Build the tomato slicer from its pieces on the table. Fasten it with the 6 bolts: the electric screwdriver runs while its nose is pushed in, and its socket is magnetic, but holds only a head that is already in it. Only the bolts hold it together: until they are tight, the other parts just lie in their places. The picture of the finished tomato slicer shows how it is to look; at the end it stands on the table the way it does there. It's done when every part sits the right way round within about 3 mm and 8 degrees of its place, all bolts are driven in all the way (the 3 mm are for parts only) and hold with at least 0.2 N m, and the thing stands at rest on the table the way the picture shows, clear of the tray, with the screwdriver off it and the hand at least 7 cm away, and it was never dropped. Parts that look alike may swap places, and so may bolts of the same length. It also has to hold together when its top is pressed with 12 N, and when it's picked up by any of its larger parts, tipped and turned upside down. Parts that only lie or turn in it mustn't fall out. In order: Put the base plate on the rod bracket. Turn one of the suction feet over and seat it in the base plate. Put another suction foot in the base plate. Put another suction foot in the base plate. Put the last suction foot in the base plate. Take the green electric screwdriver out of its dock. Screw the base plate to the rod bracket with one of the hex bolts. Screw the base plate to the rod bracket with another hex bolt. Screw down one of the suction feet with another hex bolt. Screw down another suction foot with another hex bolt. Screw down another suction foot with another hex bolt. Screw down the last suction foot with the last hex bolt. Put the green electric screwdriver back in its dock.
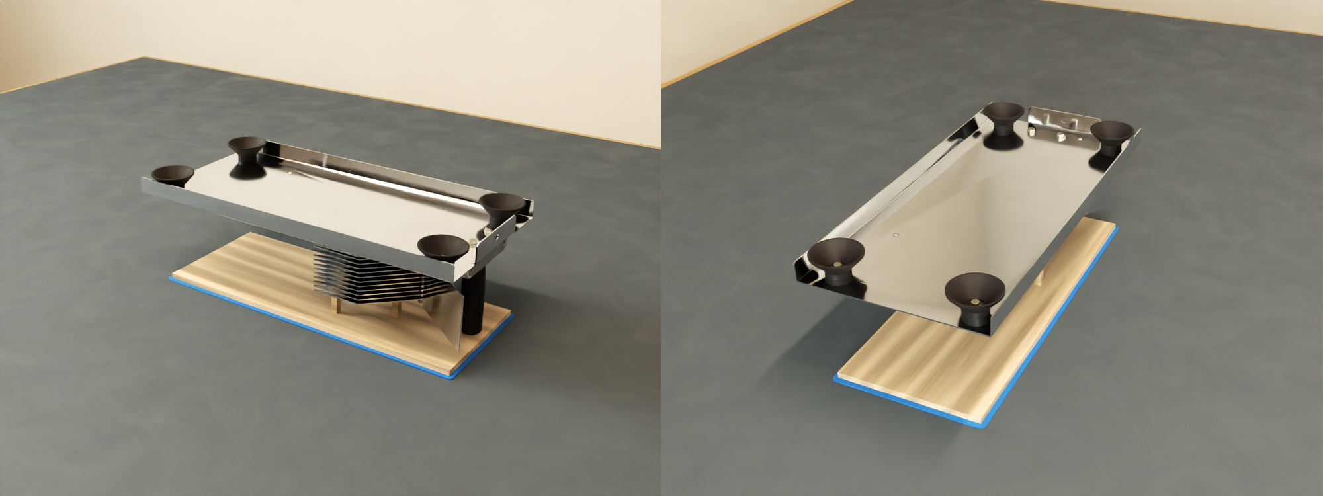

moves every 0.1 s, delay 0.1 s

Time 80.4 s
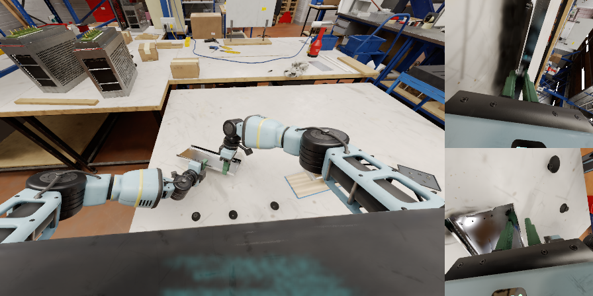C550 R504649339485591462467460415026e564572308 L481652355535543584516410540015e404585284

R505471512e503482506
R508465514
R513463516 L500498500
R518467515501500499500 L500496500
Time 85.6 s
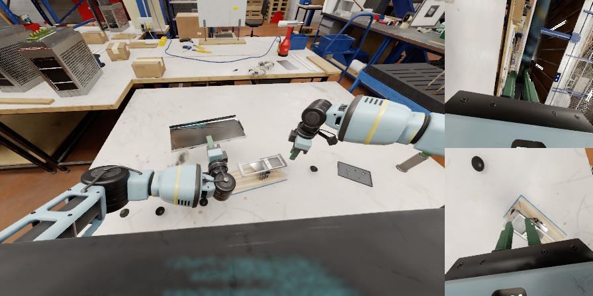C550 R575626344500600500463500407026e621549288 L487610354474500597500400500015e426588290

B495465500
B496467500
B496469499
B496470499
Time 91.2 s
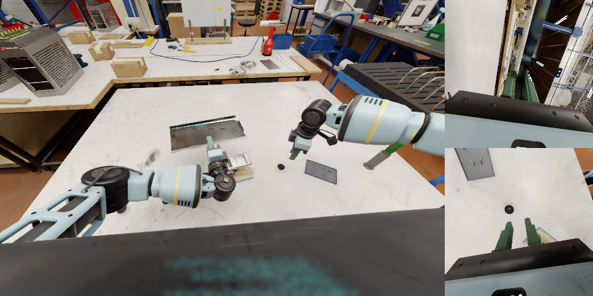C550 R575626344500600500463500407026e624549288 L488610353474500597500400500015e429589289

L514518482
L518523476501500500500
L520525472
L520526472e521523481
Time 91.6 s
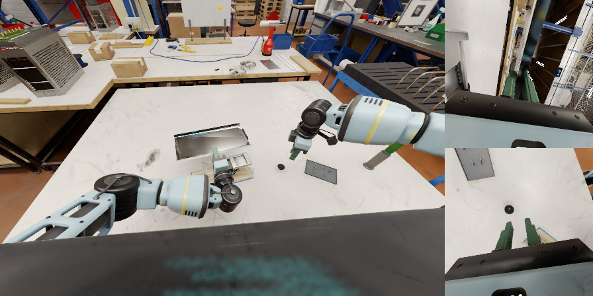C550 R575626344500600500463500407026e623549288 L493618346474500596500400500015e435595286

L517526476e518527476
L513525482e515525476
L509523488
L505518494501500500500
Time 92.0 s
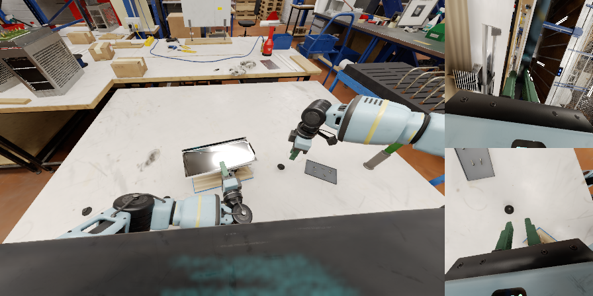C550 R575626344500600500463500407026e623549288 L502631335473500596500400500015e444607275

L502516497
L501511499
L500506500
hold
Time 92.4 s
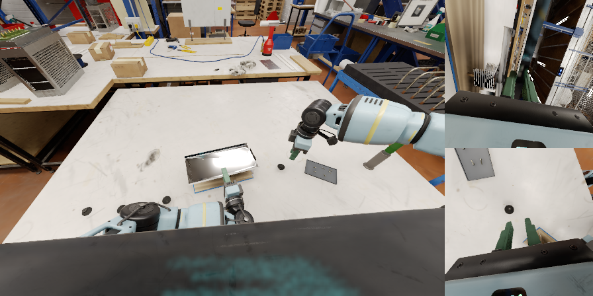C550 R575626344500600500463500407026e623549288 L502637334473500596500400500015e446608273

hold
hold
L500499500
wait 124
L499500499
L498501499
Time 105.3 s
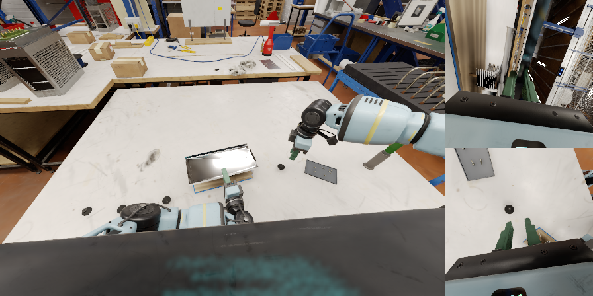C550 R575626344500600500463500407026e623549288 L503638334473500596500400500015e446609272

L498502499
L499503499
L500503499
L501502499
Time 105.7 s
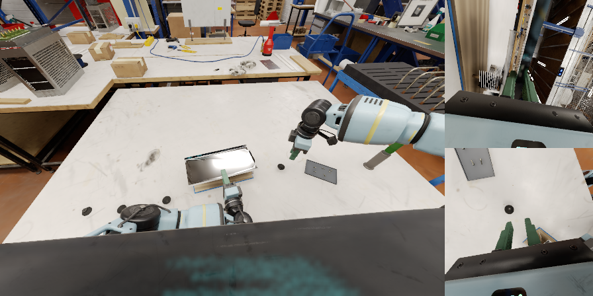C550 R575626344500600500463500407026e623549288 L502640333473500596500400500015e446609272

L500501500
hold
L500500500
L500500500
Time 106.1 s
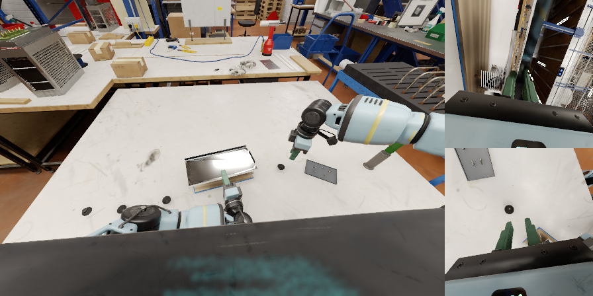C550 R575626344500600500463500407026e623549288 L502641333473500596500400500015e446609271

L500500500
L500500500
L500501500
L500501500
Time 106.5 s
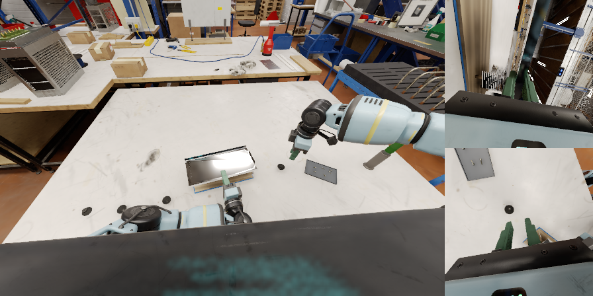C550 R575626344500600500463500407026e623549288 L502641333473500596500400500015e447610271

L500501500
L500502499500500500500
hold
L500499500501500500500
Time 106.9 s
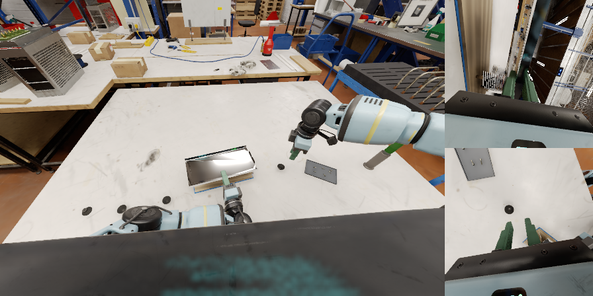C550 R575626344500600500463500407026e623549288 L502642334473499596500400499015e447610271

L500499500500500500500
hold
hold
hold
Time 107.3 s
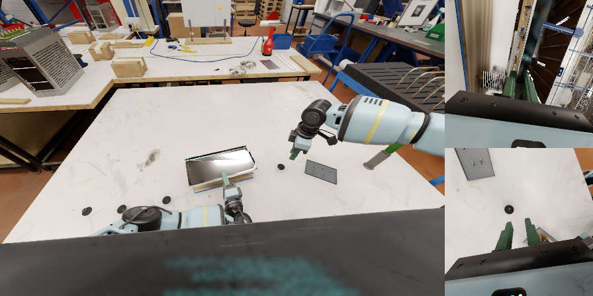C550 R575626344500600500463500407026e623549288 L502642333473500596500400500015e447610271

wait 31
L501500500500500500500
L501500501500501500500
hold
L499499500
L499499499
L499500498
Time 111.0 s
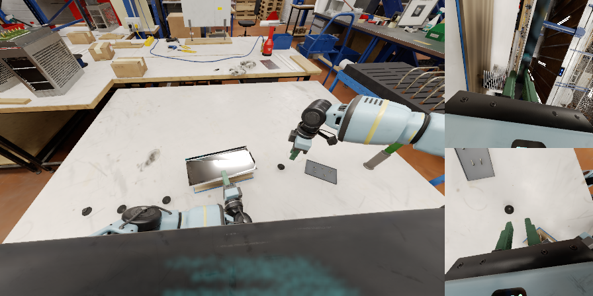C550 R575626344500600500463500407026e623549288 L502642334474501597499400501015e447610271

hold
L500500497
L501500498
L502501498
L502500499
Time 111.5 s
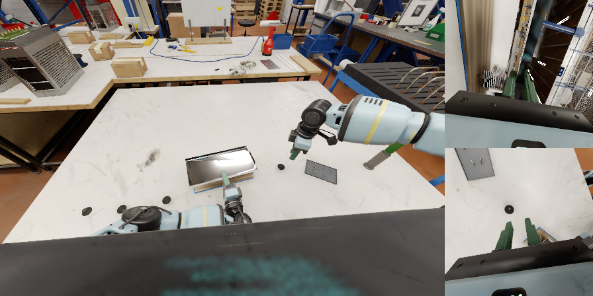C550 R575626344500600500463500407026e624549288 L502642333474500597499400500015e447610271

L502500500
L501500500
L500500501
L500500500
L500500499
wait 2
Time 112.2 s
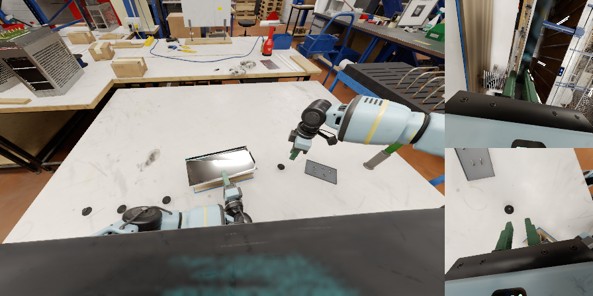C550 R575626344500600500463500407026e623549288 L502642334474500597500400500015e447610271

L500500499
hold
Le496527461
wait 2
L500498499
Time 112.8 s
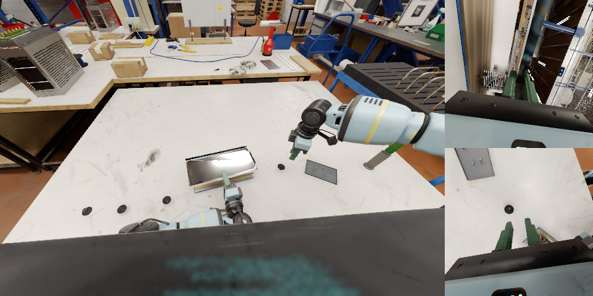C550 R575626344500600500463500407026e624549288 L503642334474500597500400500015e447616262

hold
L500499499
hold
hold
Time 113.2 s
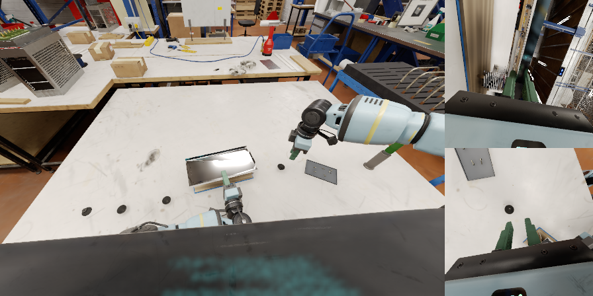C550 R575625344500600500463500407026e624549288 L502642333474501597500400501015e446617261

L500500499
hold
hold
hold
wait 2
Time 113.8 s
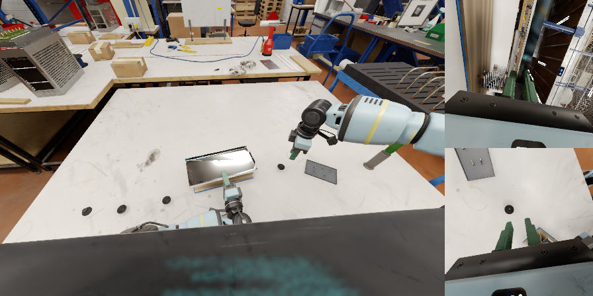C550 R575626344500600500463500407026e623549288 L502642333474500597500400500015e446617261

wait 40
L500500499500500500515
L500500499499500500509
hold
hold
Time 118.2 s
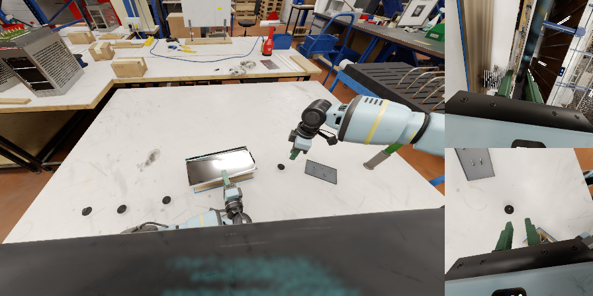C550 R575625344500600500463500407026e623549288 L502642333474501597500400501024e446617261

hold
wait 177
L501500498
L502500495
L503500490
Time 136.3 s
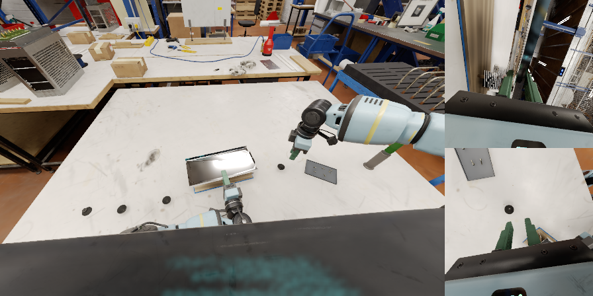C550 R575625344500600500463500407026e623549288 L502642333474501597500400501024e446617261

L503500486
L503500481
L502499479
L496494481498498498500
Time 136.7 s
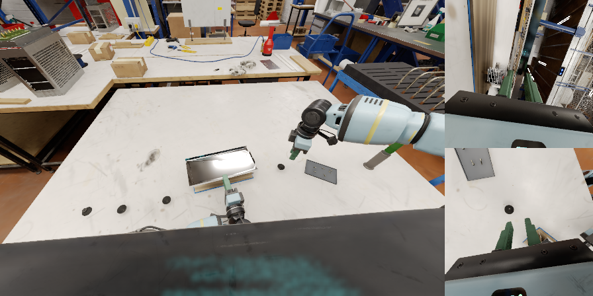C550 R575626344500600500463500407026e623549288 L504642327474501597500400501024e446618258

L487488484496497496500
L476480488493496494500e474505491
L467474492491495492500e470506485
L463472494491494491500e474508479
